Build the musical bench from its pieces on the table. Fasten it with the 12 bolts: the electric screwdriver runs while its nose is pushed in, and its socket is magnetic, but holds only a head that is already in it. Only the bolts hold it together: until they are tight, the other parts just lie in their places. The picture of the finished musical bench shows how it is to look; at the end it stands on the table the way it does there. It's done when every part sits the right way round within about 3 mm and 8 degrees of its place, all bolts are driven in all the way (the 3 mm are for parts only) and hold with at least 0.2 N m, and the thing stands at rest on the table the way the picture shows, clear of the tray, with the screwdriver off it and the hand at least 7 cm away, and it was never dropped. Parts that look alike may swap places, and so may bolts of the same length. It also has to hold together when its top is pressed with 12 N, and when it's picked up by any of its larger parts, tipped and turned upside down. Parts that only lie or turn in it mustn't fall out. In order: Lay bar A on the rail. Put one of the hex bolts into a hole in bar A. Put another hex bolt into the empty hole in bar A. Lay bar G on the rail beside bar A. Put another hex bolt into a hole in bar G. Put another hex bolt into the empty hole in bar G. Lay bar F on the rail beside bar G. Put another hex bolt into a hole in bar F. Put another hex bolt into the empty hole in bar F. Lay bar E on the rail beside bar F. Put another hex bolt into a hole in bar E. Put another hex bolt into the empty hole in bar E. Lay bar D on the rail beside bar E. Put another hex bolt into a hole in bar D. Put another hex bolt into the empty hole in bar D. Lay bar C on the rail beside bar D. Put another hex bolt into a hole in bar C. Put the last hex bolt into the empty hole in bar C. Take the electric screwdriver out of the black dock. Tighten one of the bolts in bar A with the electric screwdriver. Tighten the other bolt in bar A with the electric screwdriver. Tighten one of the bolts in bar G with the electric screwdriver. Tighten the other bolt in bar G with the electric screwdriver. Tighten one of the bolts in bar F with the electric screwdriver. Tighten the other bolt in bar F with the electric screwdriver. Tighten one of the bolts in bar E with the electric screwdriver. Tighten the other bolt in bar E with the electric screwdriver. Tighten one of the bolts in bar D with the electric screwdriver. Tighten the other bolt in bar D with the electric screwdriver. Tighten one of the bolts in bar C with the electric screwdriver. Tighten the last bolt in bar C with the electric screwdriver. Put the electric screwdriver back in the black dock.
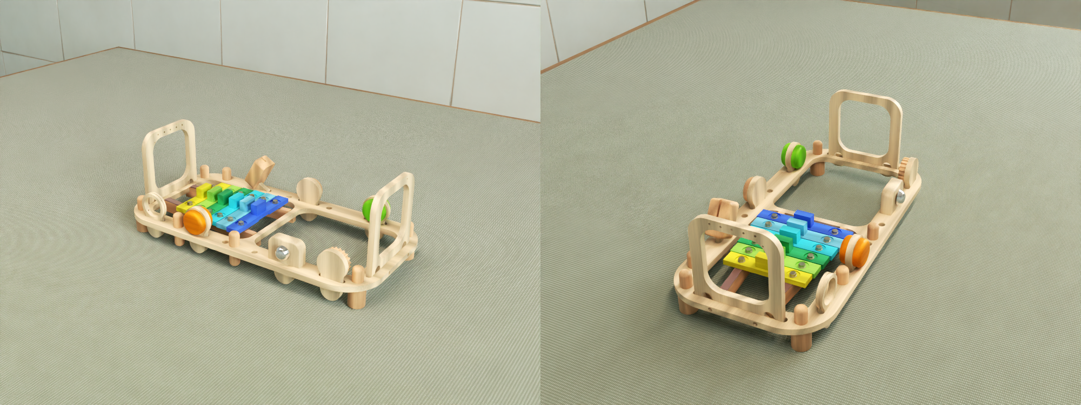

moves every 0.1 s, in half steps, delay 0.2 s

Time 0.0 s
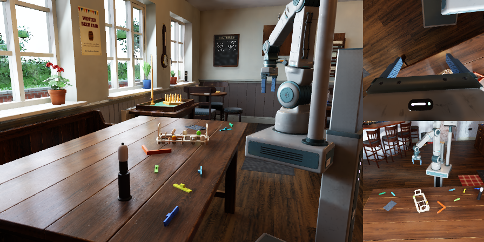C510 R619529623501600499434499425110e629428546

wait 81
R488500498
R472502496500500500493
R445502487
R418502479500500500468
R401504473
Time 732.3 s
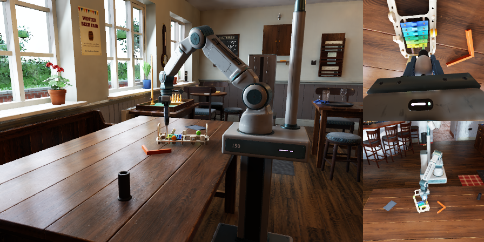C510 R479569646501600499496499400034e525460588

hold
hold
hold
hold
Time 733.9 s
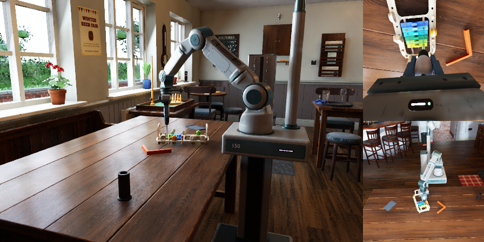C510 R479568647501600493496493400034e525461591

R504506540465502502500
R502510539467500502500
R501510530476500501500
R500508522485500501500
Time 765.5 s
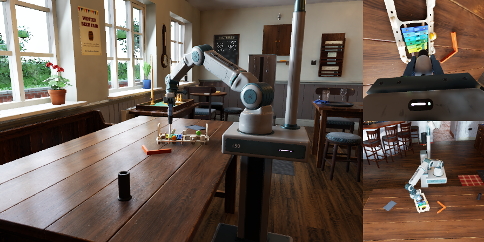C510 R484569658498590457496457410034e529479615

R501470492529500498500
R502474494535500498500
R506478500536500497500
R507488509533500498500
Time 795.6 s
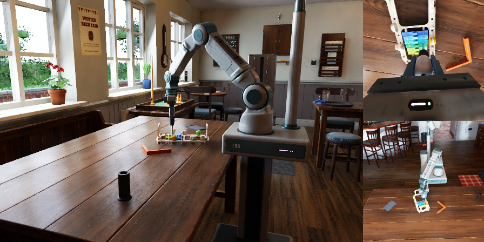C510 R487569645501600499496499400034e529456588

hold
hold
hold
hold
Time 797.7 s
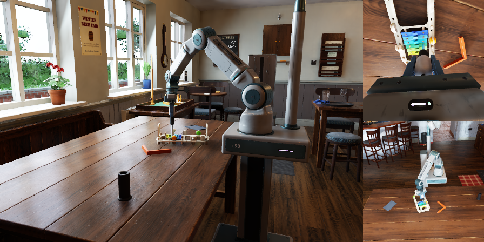C510 R487568649501598482496482402034e529462597

R504508529478502502500
R502504516487500501500
R502496507493500502500
R499488502500500500500
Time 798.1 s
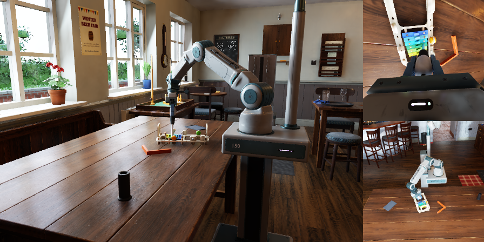C510 R488570656499591459496459409034e529475613

R501478498509500499500
R500472494517500500500
R502472494526500499500
R505474498533500498500
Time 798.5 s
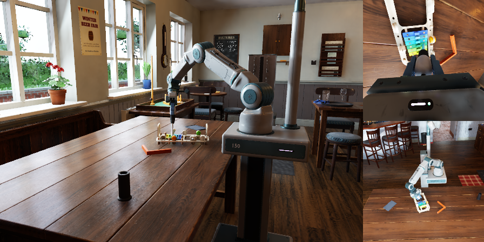C510 R488567657499592461496461408034e530472611

R506480502536500497500
R505488508535500498500
R503496510529500498500
R503502508522500498500
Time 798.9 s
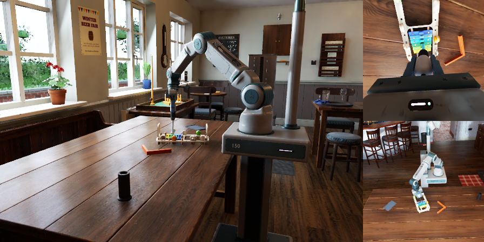C510 R488563657500599484496484401034e530462599

R502506505513500499500
R503506503506500500500
hold
hold
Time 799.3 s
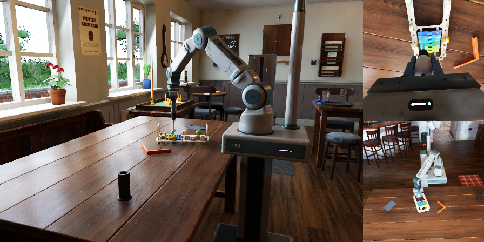C510 R489564659501600498496498400034e530460595

hold
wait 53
R504500500
R507502498
R510504497
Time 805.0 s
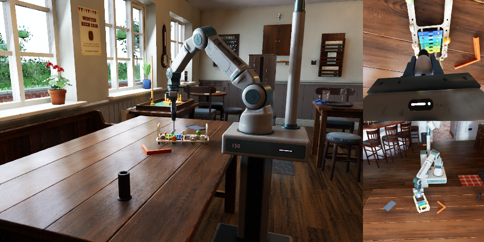C510 R489564659501600498496498400034e530460595

R509506499
R508504501
R504504500
R503502499
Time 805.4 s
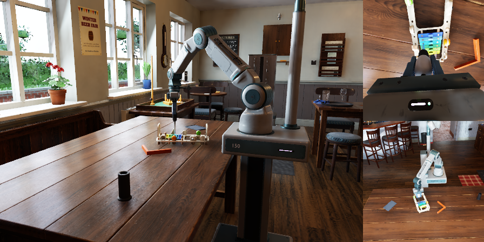C510 R491566659501600498496498400034e530459596

R501502498
R501502498
R501502496
R501504496
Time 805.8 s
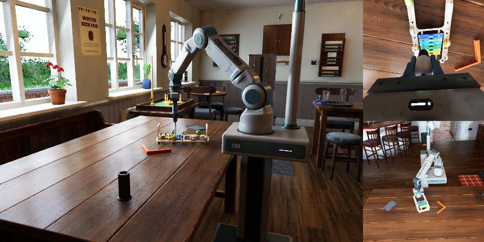C510 R492566659501600498496498400034e530459596

R501504496
R501504498501500498500
hold
R501506498
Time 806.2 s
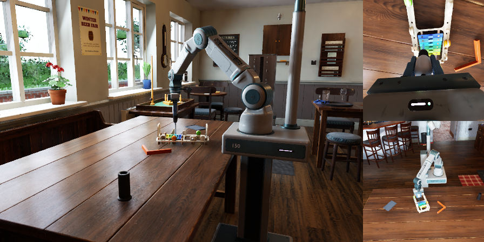C510 R492567659500600499496499400034e530459595

hold
R502506501
R502508501
hold
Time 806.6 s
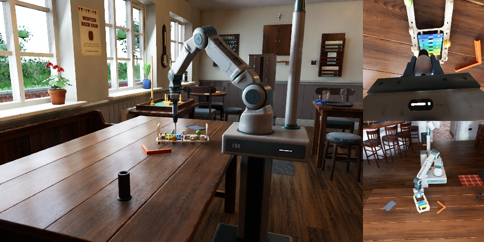C510 R492567658501600499496499400034e530459595

R502508501500500500500
hold
hold
hold
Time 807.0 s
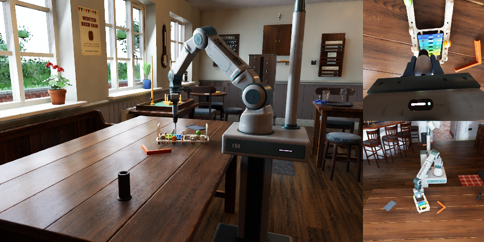C510 R492568659500600499496499400034e530460596

hold
hold
hold
hold
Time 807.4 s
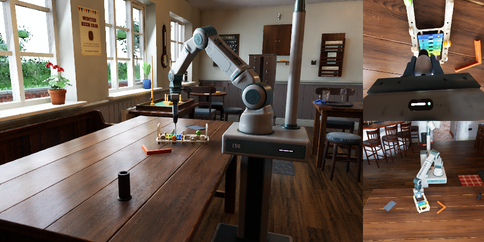C510 R492568659500600499496499400034e530460596

hold
R500508500
hold
R500508500
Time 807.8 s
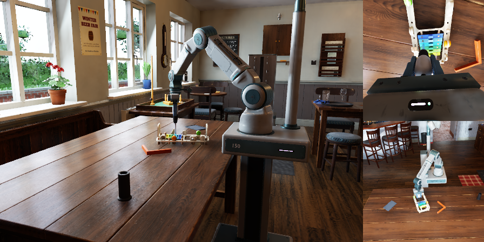C510 R492568659500600499496499400034e530460596

R502508501
R500510500
hold
hold
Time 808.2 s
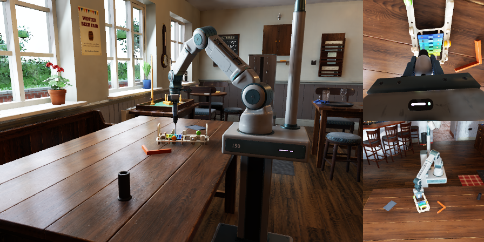C510 R492568659500600499496499400034e530460596

hold
hold
R501508498
hold
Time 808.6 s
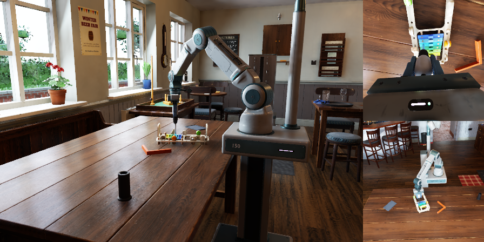C510 R492568659501600499496499400034e530460596

hold
R502508501
hold
hold
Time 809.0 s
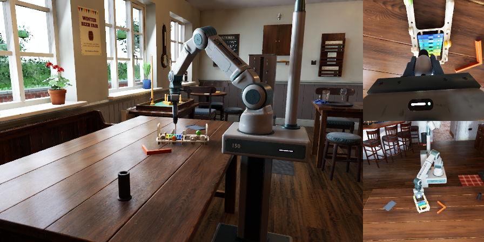C510 R492569658501600499496499400034e530460596

hold
hold
hold
hold
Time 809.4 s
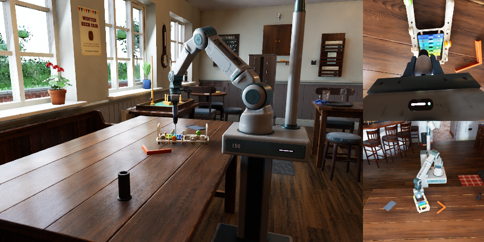C510 R492569659500600499496499400034e530460596

hold
hold
R502508501
hold
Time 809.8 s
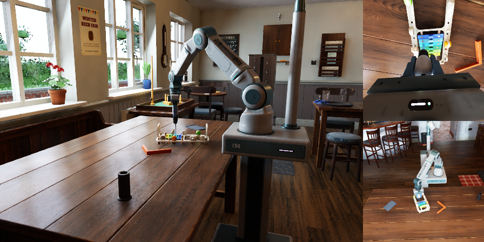C510 R492569658500600499497499400034e530460596

hold
hold
R500508500
hold
hold
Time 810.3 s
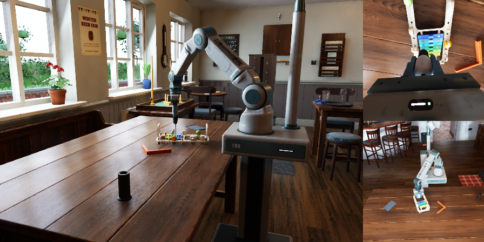C510 R492569659500600499496499400034e530460596

hold
hold
hold
hold
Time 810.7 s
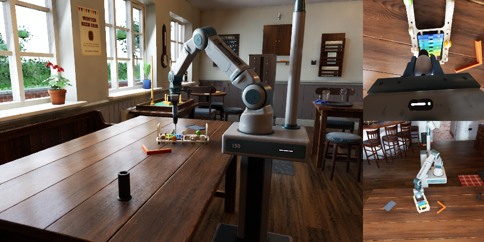C510 R492569659501600499496499400034e530460596

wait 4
R500502500
R500498500
R499496497503500499500
R498496495504500500500
R499496487511500500500
R500496478520500499500
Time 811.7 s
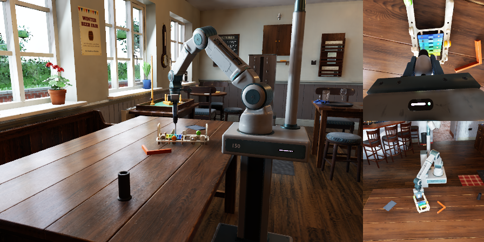C510 R492568658501600500496500400034e530460595

R501498470529500498500
R500502466533500498500
R499506463535500498500
R499508463533500498500
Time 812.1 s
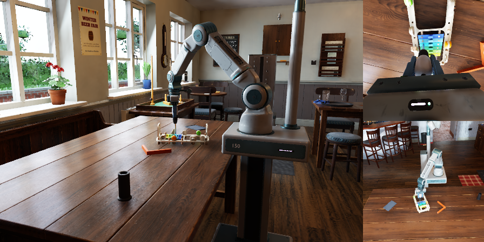C510 R491568654502598518496518402034e528454582

R499508470524500499500
R498506478515500499500
R500498489509500499500
R500492494503500499500
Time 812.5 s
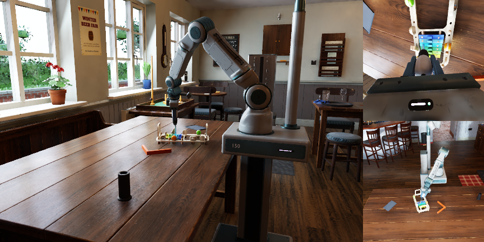C510 R491570647503592539496539408034e522455567

R498482499494500500500
R496474505485500501500
R495470507474502501500
R494472504467500502500
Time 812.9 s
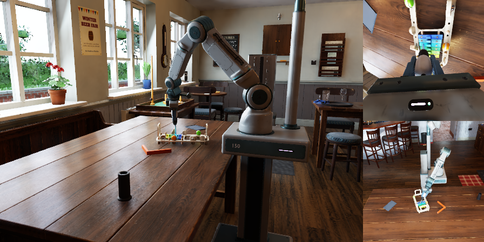C510 R491568646503592538497538408034e525453568

R494478498464500503500
R495486492464500503500
R494496489470500501500
R495502492476500501500
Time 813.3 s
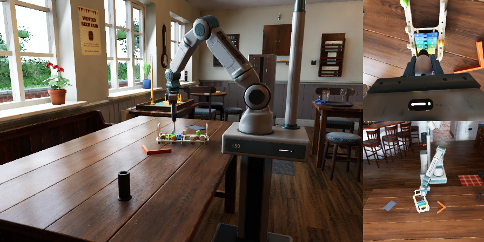C510 R490563646502599515496515401034e531451580

R497506492485500501500
R500506494491500501500
R500504496
hold
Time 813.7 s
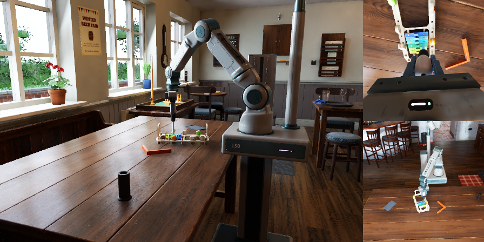C510 R489563644501600500496501400034e531453585

hold
hold
hold
hold
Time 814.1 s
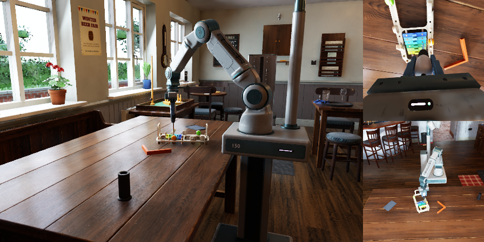C510 R489564644501600499496499400034e531453585

hold
hold
hold
hold
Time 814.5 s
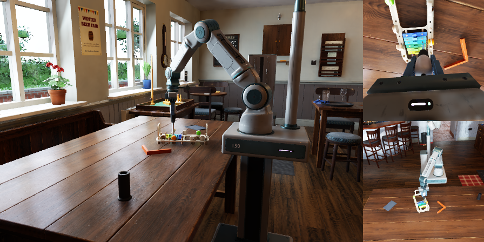C510 R489564644501600499496499400034e531453585

hold
hold
hold
hold
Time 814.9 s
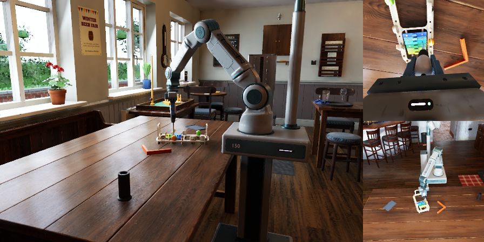C510 R489564644501600499496499400034e531453585

hold
hold
hold
hold
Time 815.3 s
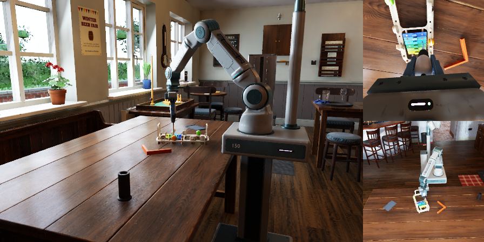C510 R489564644501600499496499400034e531453585

hold
hold
hold
hold
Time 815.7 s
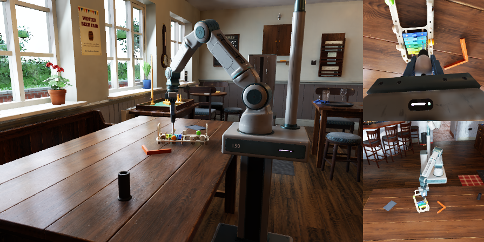C510 R489564644501600499496499400034e531453585

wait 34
R500500500
R504504501
R508506501
R510504502
R507502503
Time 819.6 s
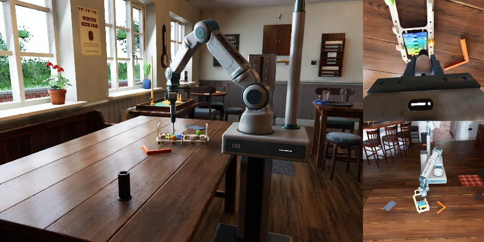C510 R489565644501600499496499400034e531454585

R506504502
R504504500
R503504499
hold
